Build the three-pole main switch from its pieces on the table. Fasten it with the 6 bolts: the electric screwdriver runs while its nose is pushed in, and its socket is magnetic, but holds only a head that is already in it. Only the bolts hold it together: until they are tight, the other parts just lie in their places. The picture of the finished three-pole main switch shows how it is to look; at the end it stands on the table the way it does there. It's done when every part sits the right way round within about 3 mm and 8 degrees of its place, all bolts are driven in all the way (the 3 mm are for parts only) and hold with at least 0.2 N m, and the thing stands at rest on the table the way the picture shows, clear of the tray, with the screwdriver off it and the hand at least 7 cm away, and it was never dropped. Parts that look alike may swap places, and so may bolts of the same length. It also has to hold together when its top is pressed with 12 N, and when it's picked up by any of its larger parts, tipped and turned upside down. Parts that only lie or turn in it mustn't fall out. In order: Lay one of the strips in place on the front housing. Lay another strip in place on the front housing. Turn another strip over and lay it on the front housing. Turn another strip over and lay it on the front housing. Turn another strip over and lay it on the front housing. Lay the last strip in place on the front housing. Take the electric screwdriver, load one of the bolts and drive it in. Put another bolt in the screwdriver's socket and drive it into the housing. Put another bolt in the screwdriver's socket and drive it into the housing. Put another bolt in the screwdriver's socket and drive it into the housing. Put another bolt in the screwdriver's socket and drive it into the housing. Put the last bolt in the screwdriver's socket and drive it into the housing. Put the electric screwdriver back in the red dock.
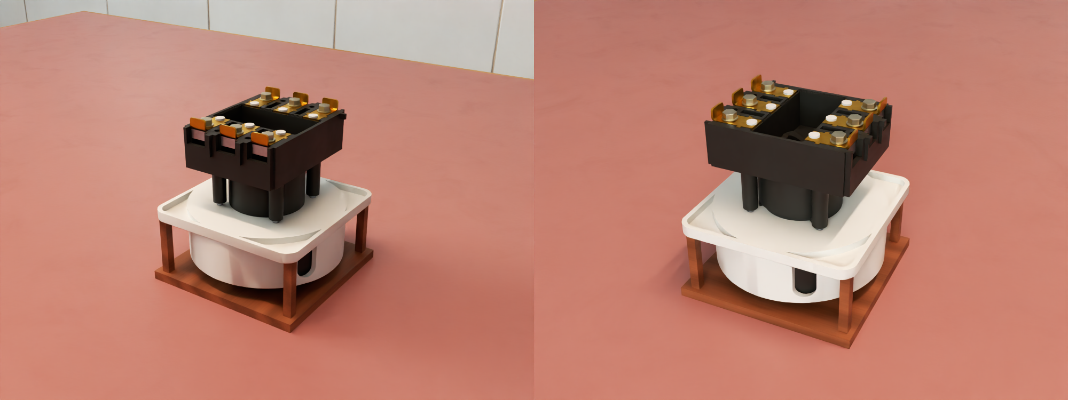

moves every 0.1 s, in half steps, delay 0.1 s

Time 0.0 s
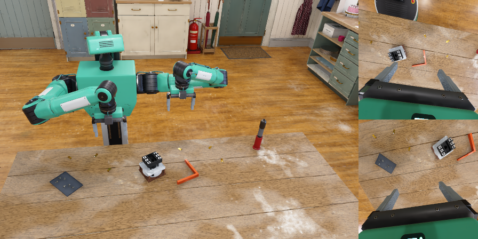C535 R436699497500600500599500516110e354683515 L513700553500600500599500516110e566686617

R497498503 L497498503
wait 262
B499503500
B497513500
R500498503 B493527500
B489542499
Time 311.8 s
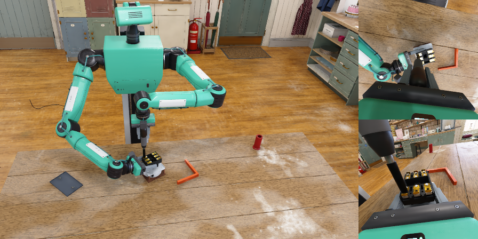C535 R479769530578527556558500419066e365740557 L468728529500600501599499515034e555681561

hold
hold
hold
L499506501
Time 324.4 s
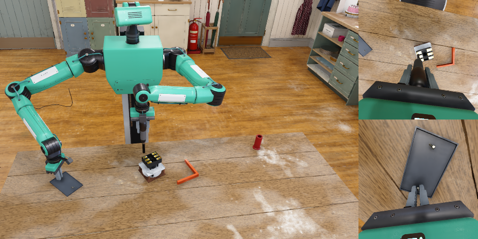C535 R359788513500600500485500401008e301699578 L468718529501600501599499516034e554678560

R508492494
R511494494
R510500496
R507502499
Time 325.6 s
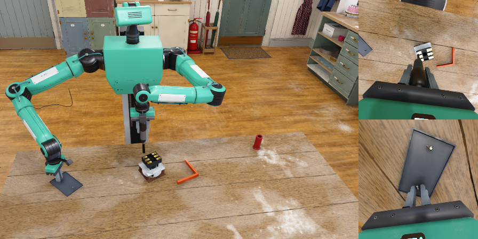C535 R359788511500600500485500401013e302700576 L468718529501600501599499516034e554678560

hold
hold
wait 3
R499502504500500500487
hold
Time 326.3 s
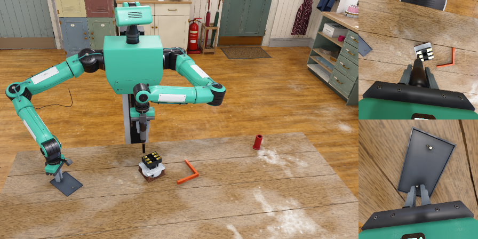C535 R359788511500600500485500401013e302700577 L468718529501600501599499516034e554678560

hold
hold
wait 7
R500502503499500501514
R500502503499500501505
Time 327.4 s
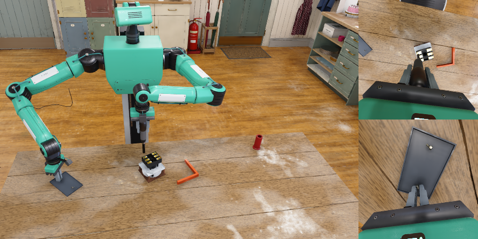C535 R359788511500600500485500401008e302700577 L468718529501600501599499516034e554678560

R501502504501500501500
hold
R500498500
R499490501
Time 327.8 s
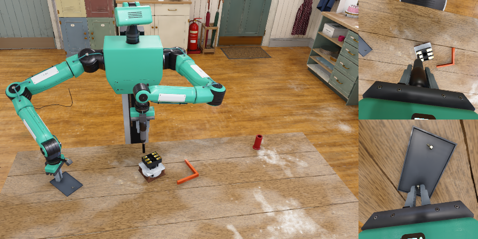C535 R359788511500600500485500401013e302700577 L468718529501600501599499516034e554678560

R496480501
R494474503
R493476504
R496486504500498500500
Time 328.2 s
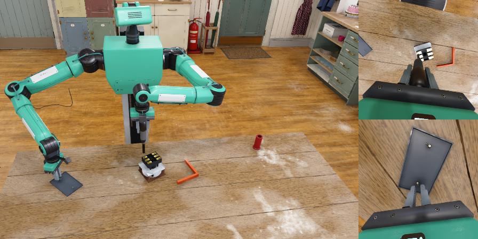C535 R358785511500600500485500401013e301698578 L468718529501600501599499516034e554678560

hold
hold
hold
hold
hold
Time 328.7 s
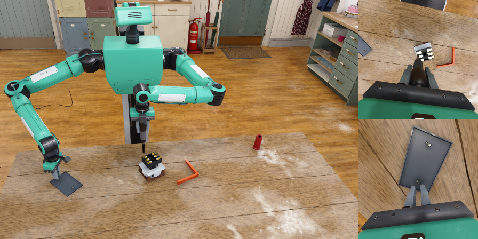C535 R357784511500600500486500401013e301698578 L468718529501600501599499516034e554678560

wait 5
R504504501499504501500
R508510500499506501500
R508512500500506500500
R506510500
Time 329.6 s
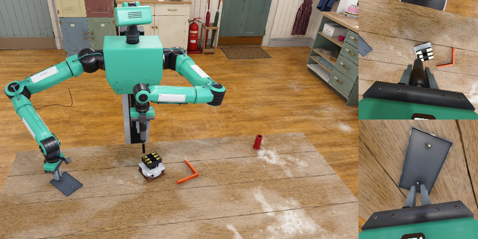C535 R358786511499600500483500401013e301698578 L468718529501600501599499516034e554678560

R501510501
R500510503
hold
hold
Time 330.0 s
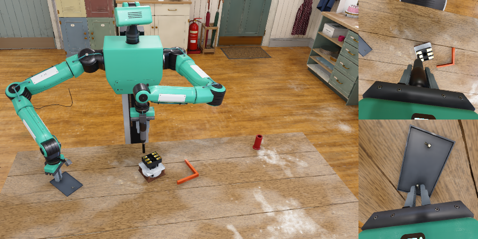C535 R359788511500600500482500402013e302700577 L468718529501600501599499516034e554678560

hold
hold
hold
R501500501500500500487
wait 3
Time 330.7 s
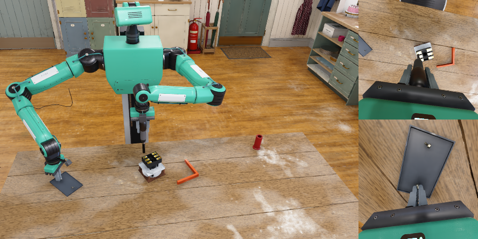C535 R359788511500600500482500402003e302700577 L468718529501600501599499516034e554678560

hold
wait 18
R501496504 L500496500
R501484504 L494492494
R503470503 L487488487
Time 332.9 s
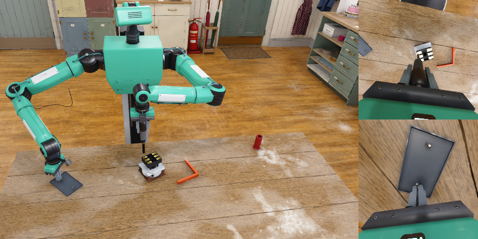C535 R359788511500600500482500402003e302700577 L468718529501600501599499516034e554678560

R523454503504496493500 L477482475
R547448504510490484500 L469478461
R572458501517482474500 L462484451
R591472499518478467500 L459496448
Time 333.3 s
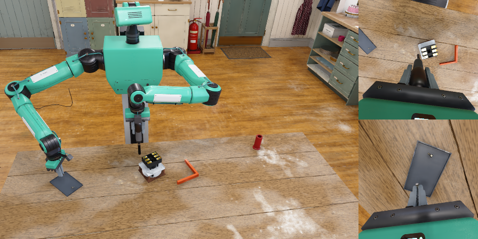C535 R365779512507600505488506401003e302698577 L462715522501600501599499515034e548676557

R603482501520476463500 L466512458
R606484504518476462500 L476520470499498501500
R605484505517478460500 L487522485
R602482505515478459500e548532463 L496516493
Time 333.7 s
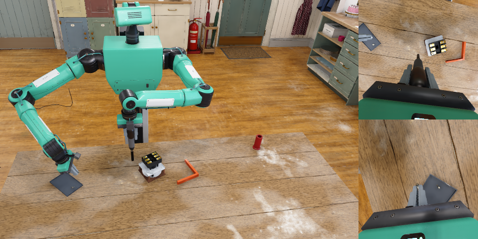C535 R386776511531593522509520402003e309703569 L455718513500600501599499516034e539676553

R602482505514478460500 L500508500
R603480504513480459500
R602480505511482458500
R598480504510484456500
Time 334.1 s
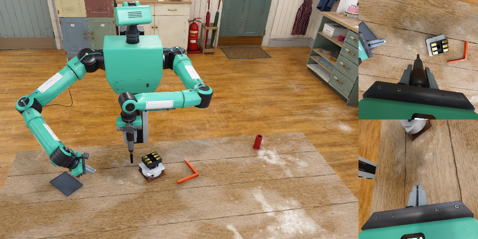C535 R407772512552577537530524408003e319710562 L455721513500600501599499516034e538677553

R598478504508484455500
R598478507508484455500
R598476504507486456500
R598478501505490455500
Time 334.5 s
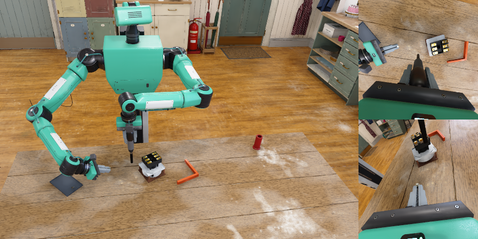C535 R428768512568554549548517414003e331720558 L455720513500600501599499516034e538677553

R593478499505492455500
R588482502504492459500
R574486508504494470500
R561488515503498480500
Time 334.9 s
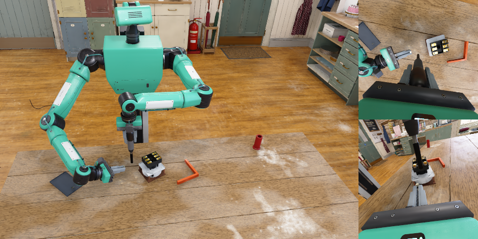C535 R447764512578529555557504418003e347730555 L455720513500600501599499516034e538677553

R543490517501500490500
R527492515
R514494511499500499500
hold
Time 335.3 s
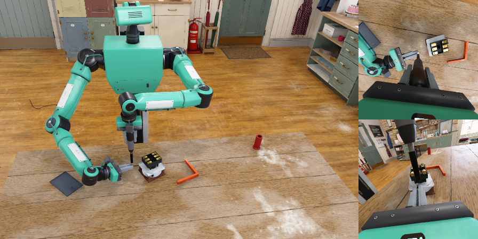C535 R455763515579524556558501418003e353733555 L455720513500600501599500516034e537677553

R500498503
hold
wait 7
R501496499
R501492496
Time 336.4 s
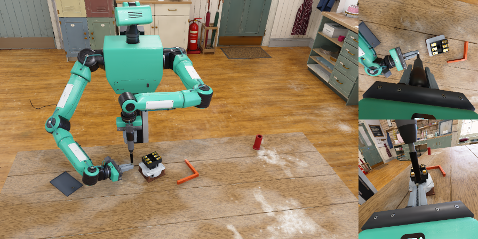C535 R455763515579523556558500418003e353734555 L455720513500600501599500516034e538677553

R501486493
R501484496499500501500
R501484499
R501484501
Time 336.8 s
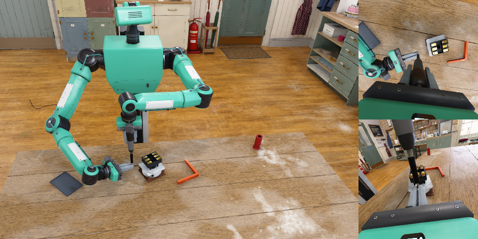C535 R455760513579524556558500418003e354733554 L455720513500600501599500516034e538677553

R500484503
R500486503
R500486503
R501488501
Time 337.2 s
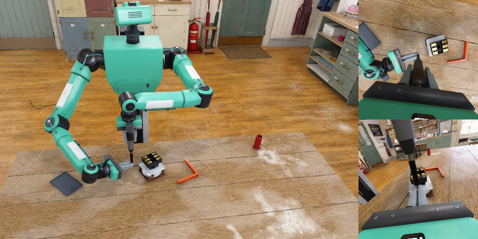C535 R455758513579525556558500418003e353732554 L455720513500600501599500516034e537677553

R501490501
R503490503
R501490504503500494500
R500490503508500489500
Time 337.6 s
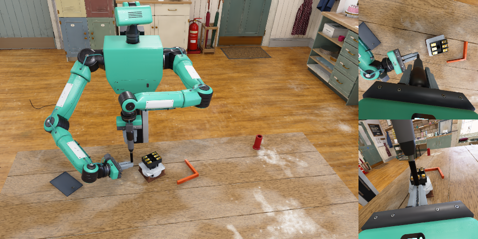C535 R455757513579525556558500418003e353731554 L455719513500600501599499516034e537677553

R500494503513500484500
R501492501513500482500
R503492503510500484500
R501492504506500491500
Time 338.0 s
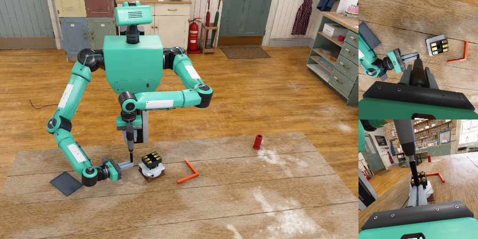C535 R455757513581512557557500418003e355734555 L455720513500600501599500516034e537677553

R501498504
R501504504
R501508501
hold
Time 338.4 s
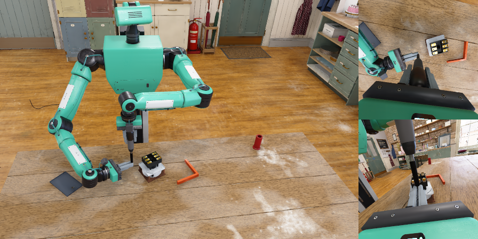C535 R455757513581509557557500418003e356736556 L455720513500600501599499516034e537677553

R500502503
hold
hold
hold
hold
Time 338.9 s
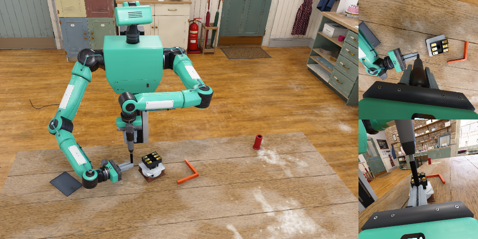C535 R455758513582509557557500418003e356736556 L455721513500600501599500516034e538677553

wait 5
R500500503500500500540
R500498503500500500540
R501496501500498500540
R501496501500500500540
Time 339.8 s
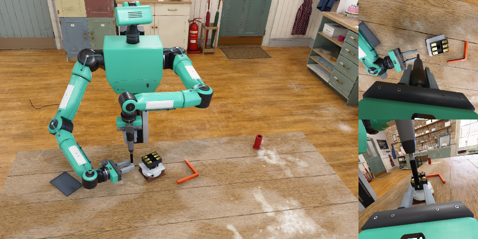C535 R455758513582509557557501418039e356736556 L455720513500600501599500516034e538677553

R503498503500500500533
hold
hold
R500498503
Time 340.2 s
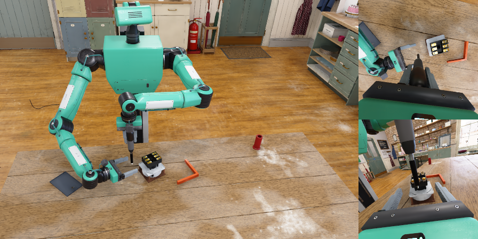C535 R455758513581508558558501418090e357736556 L455720513500600501599500516034e538677553

R503500506499500501500e501494493 L506496506
R511506511496500504500 L513494513
R526516520493500507500 L526492522
R541526529490498513500 L543490534500502500500
R551532536490498516500 L553492541
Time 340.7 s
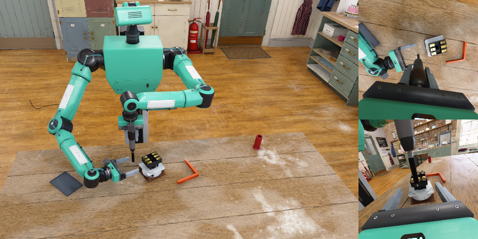C535 R458760515581512557558500418090e357735556 L457720515500600501599499516034e541677554

R553532538489500514500 L557494542
R550526538492500511500 L551498536
R547516538496500507500 L538502529
R544510535497500503500 L526508520
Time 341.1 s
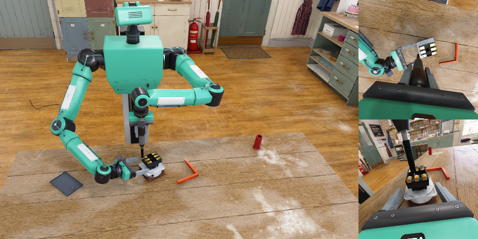C535 R468767522579524557559500419090e360737556 L468720523500600501599500515034e552678559

R541508532 L513512510
R536504527 L504510504
R527502521
R514500514 L500498503
